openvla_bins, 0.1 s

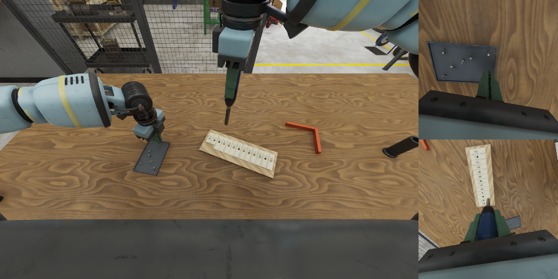R 52 -122 329, 0 57 82, -29 78 -55, 28. L -207 1 565, -2 56 83, 34 -77 53, 2. Base. Head 0 55. Camera 1265, 0 -57 -82

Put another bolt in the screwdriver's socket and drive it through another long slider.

128 128 128 128 128 128 0 132 116 127 135 137 157 12 128 128 128 128 128
